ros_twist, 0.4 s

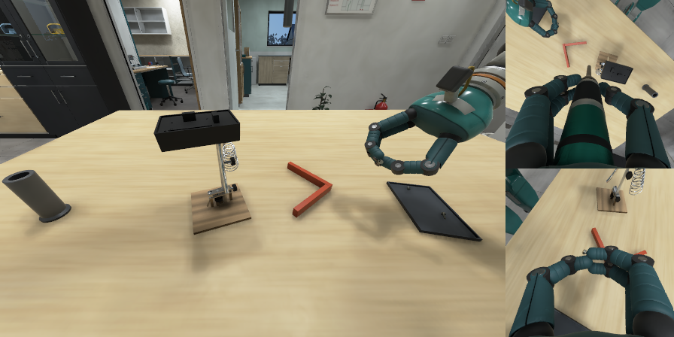R 438 -212 125, -12 71 -69, 93 33 17, 0, tips 0 -5 129, 12 5 130, -12 4 130. L 462 -40 424, -1 -1 -100, -51 86 0, 23, tips 0 20 144, 12 -20 145, -12 -21 146. Base. Head 0 35. Camera 196 0 284, 82 0 -58, 0 -100 0

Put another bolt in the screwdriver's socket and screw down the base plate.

right_twist: {linear: {x: 0.019, y: 0.133, z: 0.088}, angular: {x: 0.51, y: 0.93, z: -0.64}}
right_gripper: {position: 0.000}
right_thumb: {thumb_x: 0.000, thumb_y: 0.000, thumb_z: 0.000}
right_index: {index_x: 0.000, index_y: 0.000, index_z: 0.000}
right_middle: {middle_x: 0.000, middle_y: 0.000, middle_z: 0.000}
left_twist: {linear: {x: 0.000, y: 0.000, z: 0.000}, angular: {x: 0.00, y: 0.00, z: 0.00}}
left_gripper: {position: 0.008}
left_thumb: {thumb_x: 0.000, thumb_y: 0.000, thumb_z: 0.000}
left_index: {index_x: 0.000, index_y: 0.000, index_z: 0.000}
left_middle: {middle_x: 0.000, middle_y: 0.000, middle_z: 0.000}
cmd_vel: {linear: {x: 0.000, y: 0.000}, angular: {z: 0.000}}
head: {pan: 0.00, tilt: 0.00}
